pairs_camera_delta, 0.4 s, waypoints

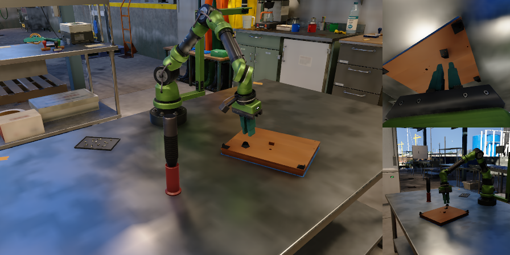R 204 12 1078, 18 83 52, -63 -31 71, 15. Camera 534, -2 -91 -40

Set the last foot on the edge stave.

position x=+2 y=+12 z=+5 rotation rx=+0.7 ry=+0.4 rz=-0.9 grip=+18
